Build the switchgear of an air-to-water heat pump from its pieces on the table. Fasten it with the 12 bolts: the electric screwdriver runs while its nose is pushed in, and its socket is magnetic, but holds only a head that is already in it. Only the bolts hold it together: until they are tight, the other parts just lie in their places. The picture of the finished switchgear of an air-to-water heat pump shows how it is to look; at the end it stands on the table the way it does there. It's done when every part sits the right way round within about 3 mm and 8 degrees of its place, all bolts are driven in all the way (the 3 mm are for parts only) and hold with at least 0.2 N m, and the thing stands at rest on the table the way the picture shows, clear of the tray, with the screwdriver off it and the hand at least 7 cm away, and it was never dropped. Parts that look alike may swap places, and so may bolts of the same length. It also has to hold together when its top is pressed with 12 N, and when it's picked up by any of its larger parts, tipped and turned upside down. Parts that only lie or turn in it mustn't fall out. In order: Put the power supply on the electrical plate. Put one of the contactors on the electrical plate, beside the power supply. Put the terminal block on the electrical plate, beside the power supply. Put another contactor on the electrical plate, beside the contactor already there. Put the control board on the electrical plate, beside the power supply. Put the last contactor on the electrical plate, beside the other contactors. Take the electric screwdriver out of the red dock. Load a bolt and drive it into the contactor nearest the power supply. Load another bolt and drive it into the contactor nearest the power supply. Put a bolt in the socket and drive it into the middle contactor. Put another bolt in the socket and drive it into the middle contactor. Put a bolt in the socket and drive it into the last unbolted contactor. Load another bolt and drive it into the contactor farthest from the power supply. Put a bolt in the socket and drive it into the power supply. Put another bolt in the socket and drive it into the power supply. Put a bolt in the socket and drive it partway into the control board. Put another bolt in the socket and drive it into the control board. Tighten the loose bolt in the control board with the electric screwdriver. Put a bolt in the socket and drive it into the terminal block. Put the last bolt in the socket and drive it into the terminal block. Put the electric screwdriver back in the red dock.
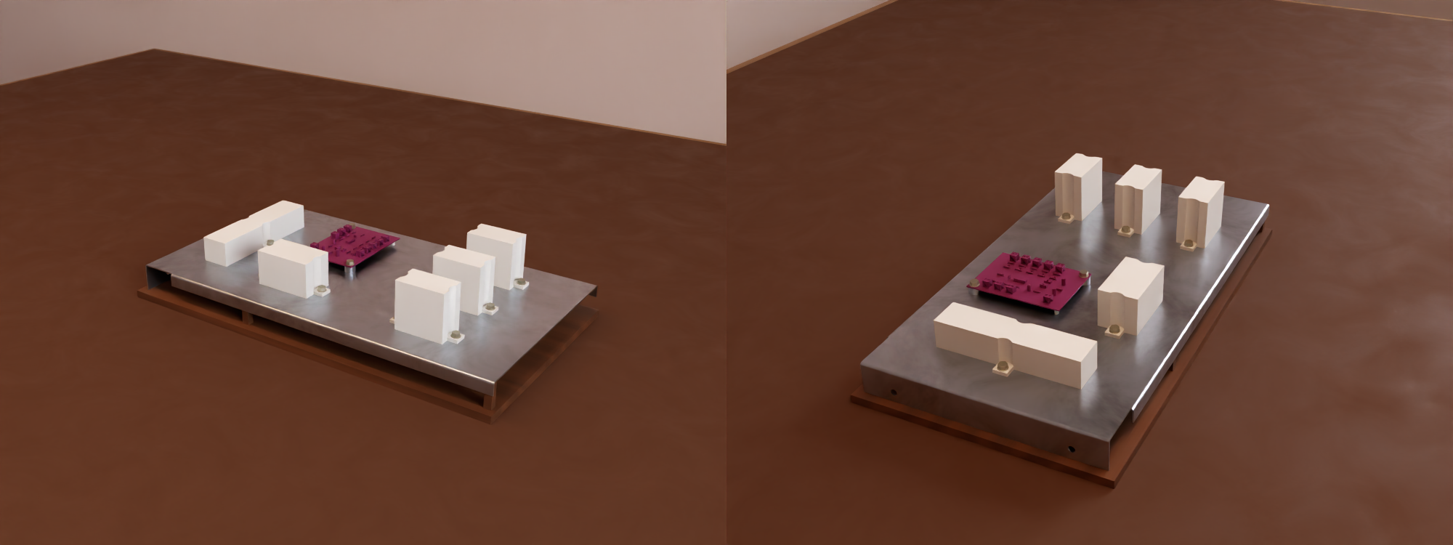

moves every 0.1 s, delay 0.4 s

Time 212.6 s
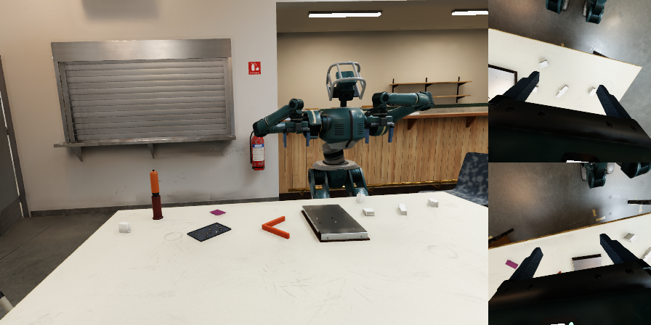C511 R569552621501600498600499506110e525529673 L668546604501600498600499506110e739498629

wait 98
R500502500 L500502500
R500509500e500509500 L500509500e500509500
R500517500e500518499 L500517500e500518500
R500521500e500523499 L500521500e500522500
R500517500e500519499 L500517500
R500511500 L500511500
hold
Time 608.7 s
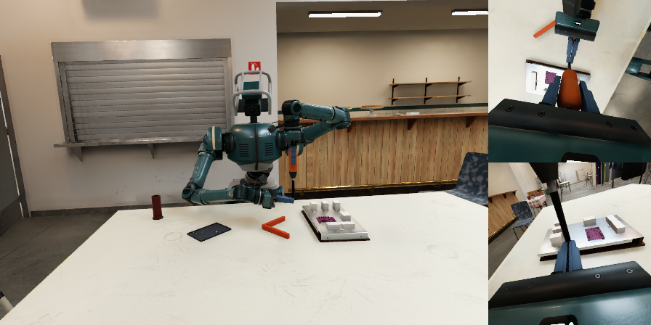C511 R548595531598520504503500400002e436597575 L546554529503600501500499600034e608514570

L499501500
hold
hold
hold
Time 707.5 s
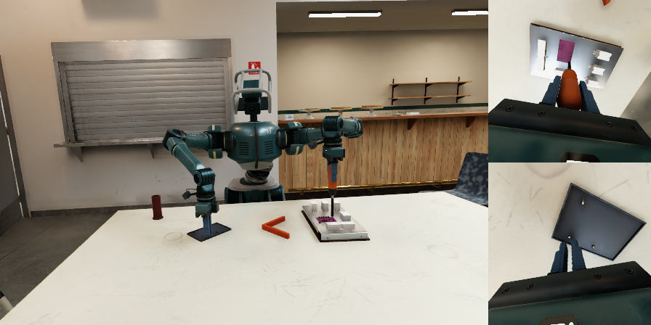C511 R461615500502600501520499598010e423531557 L583570518503600501501499600034e626526579

hold
hold
hold
hold
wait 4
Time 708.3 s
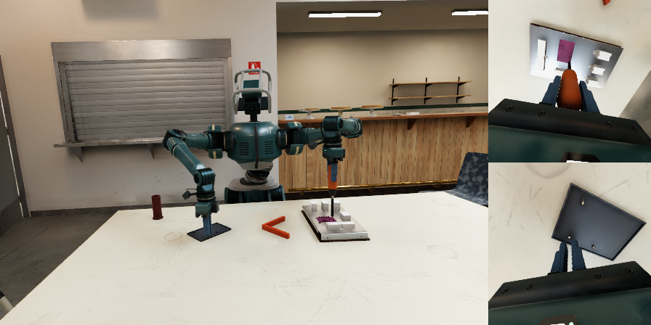C511 R461615500502600501520499598010e423531557 L582570518503600502501498600034e626526579

hold
hold
hold
hold
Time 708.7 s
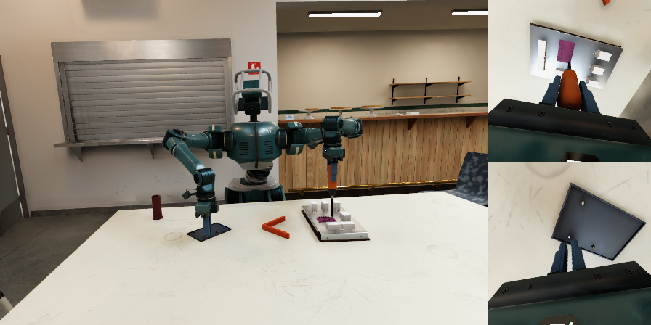C511 R461615500502600501520499598010e423531557 L582570518503600501501499600034e626526579

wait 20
L500500500
L501500501
L502501501
L501504501
L501506501
L500508501
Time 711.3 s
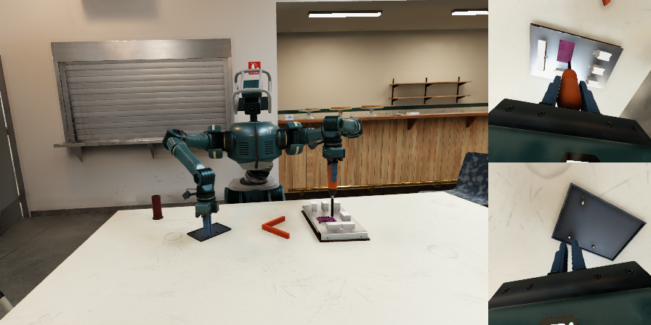C511 R461615500502600501520499598010e423531557 L582570518503600501501499600034e626526579

L500509500
L500508500
hold
hold
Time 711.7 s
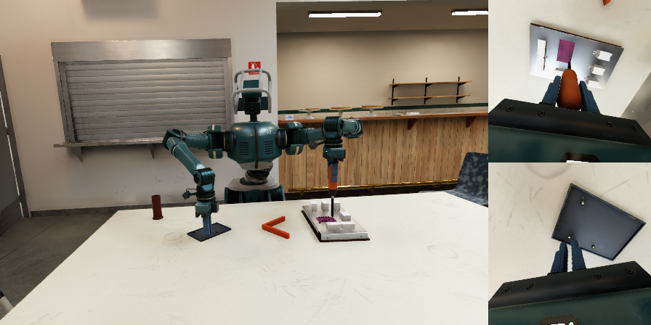C511 R461615500502600501520499598010e422531557 L583571518502600501501499600034e627527580

hold
hold
hold
hold
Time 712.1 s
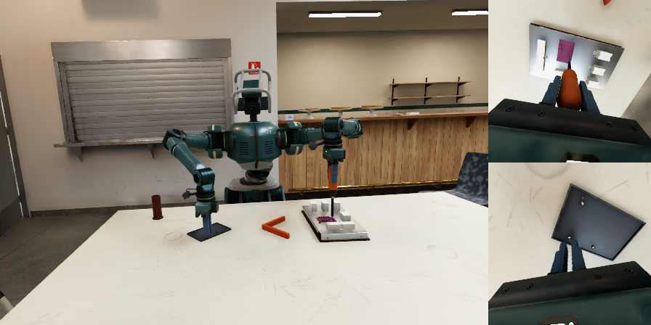C511 R461615500502600501520499598010e423531557 L583571518502600501501499600034e627527580

L500505500
L500500500
L500497500
hold
